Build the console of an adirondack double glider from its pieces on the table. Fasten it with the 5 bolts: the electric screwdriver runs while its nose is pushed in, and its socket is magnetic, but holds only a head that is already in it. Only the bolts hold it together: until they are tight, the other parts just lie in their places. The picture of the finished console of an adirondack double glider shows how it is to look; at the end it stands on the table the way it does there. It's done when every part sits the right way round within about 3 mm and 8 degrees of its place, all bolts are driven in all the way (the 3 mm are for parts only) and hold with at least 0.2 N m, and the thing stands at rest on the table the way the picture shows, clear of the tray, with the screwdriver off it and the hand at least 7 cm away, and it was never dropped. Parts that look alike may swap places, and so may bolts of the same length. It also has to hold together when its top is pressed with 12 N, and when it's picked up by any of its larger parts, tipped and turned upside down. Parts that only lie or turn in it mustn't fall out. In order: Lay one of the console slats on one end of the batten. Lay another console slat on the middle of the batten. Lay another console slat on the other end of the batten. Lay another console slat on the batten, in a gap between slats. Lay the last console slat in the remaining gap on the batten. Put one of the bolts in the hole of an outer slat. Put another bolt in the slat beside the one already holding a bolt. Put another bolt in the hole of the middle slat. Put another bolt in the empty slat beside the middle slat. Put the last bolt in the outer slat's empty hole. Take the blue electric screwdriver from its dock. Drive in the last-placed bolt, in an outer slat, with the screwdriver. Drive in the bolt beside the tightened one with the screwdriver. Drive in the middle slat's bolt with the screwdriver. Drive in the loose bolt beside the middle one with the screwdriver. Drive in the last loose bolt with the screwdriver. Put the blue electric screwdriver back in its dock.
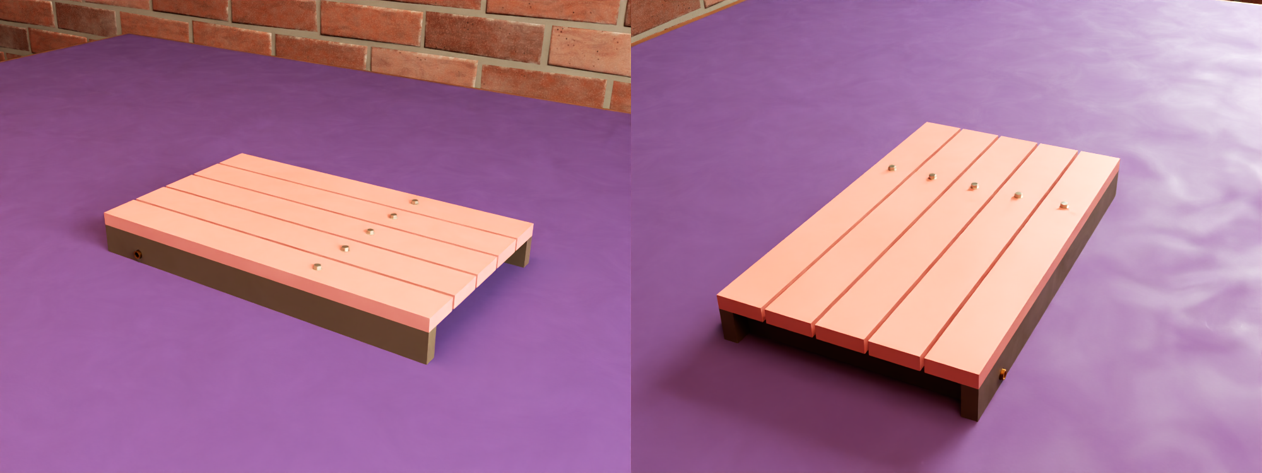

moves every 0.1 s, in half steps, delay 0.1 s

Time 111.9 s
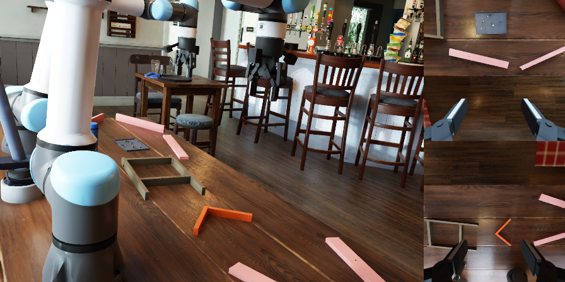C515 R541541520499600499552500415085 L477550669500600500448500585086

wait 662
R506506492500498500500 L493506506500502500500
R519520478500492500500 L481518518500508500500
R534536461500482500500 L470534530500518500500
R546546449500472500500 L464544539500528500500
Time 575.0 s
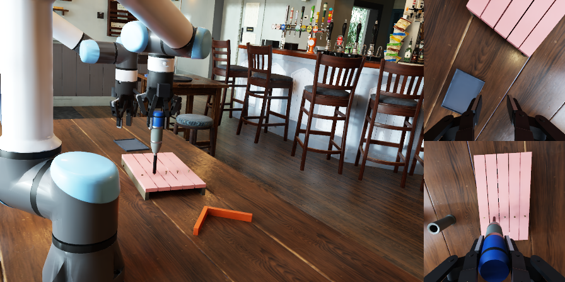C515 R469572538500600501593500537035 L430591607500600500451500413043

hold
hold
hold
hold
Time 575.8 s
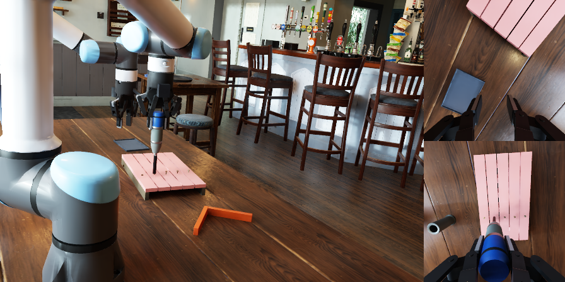C515 R469572538500600501593500537035 L430591607500600500451500413043

hold
hold
hold
hold
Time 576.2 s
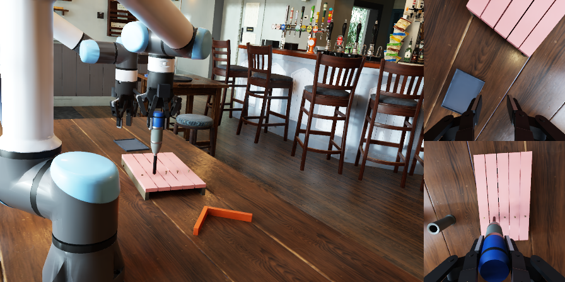C515 R469572538500600501593500537035 L430591607500600500451500413043

hold
hold
R501512498
hold
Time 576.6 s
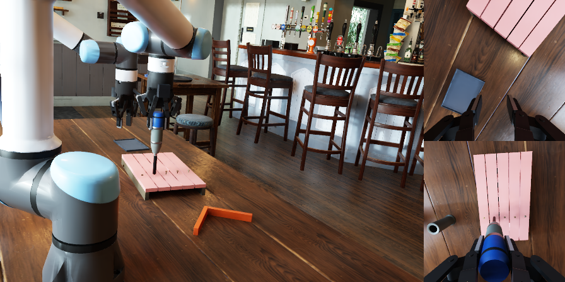C515 R469572538500600501593500537035 L430591607500600500451500413043

hold
R498512499
hold
hold
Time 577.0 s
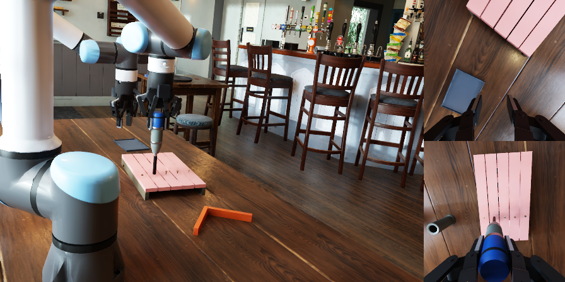C515 R469572538500600501593500537035 L430591607500600500451500413043

hold
R500512500
hold
hold
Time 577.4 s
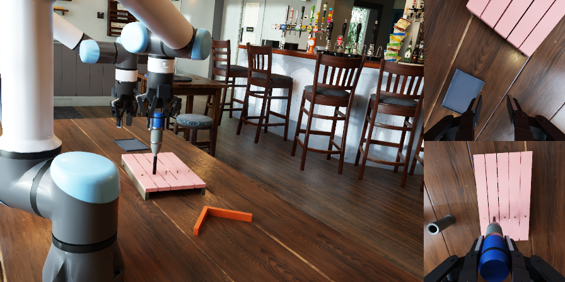C515 R469572538500600501593500537035 L430591607500600500451500413043

hold
hold
R501512498
hold
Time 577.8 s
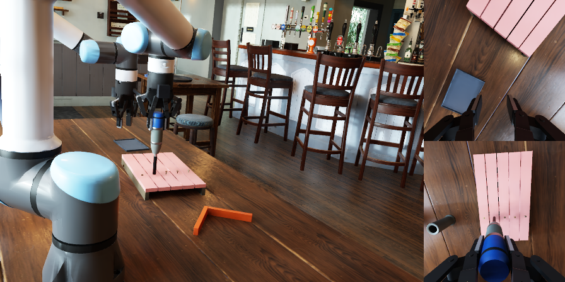C515 R469572538500600501593500537035 L430591607500600500451500413043

hold
R498512499
hold
R500512500
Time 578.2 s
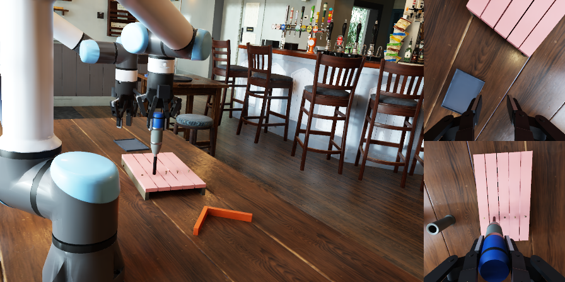C515 R469573538500600501593500537035 L430591607500600500451500413043

hold
hold
hold
hold
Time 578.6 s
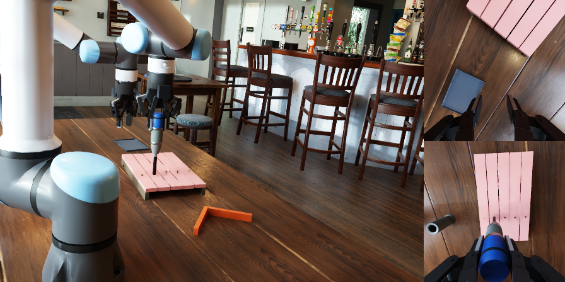C515 R469573538500600501593500537035 L430591607500600500451500413043

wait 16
R500510500
R498496499
R502482501
R514474504
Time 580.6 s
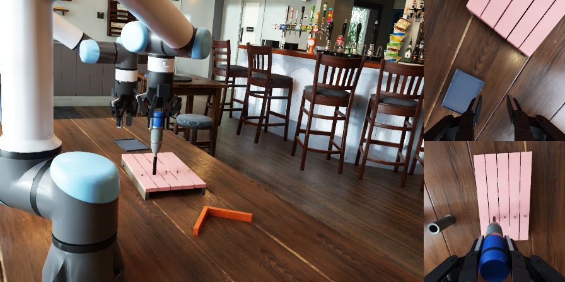C515 R469571538500600501593500537035 L430591607500600500451500413043

R528468511
R534478516
R532494517
R525502514498500499500
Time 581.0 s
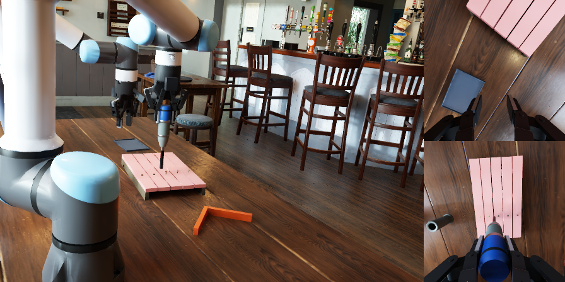C515 R474567540500600501593500537035 L430591607500600500451500413043

R515502509
R508500506
hold
hold
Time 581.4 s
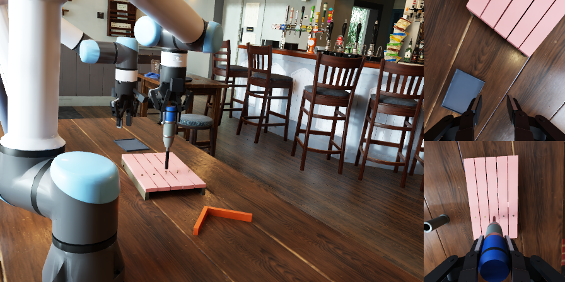C515 R477568542500600500593500537035 L430591607500600500451500413043

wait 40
R499502497
R500508496502500501500
R500510496
R501512498502500501500
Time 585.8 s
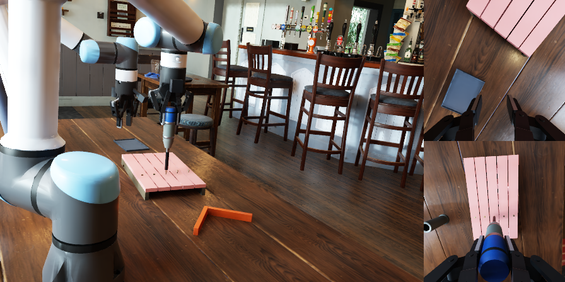C515 R477569542500600501593500537035 L430591607500600500451500413043

R500512500
R500514500
hold
hold
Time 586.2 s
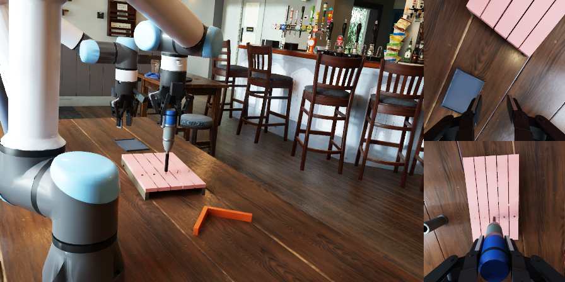C515 R477571542499600502593500537035 L430591607500600500451500413043

R500508500
R500510500
R498510499
R498510499
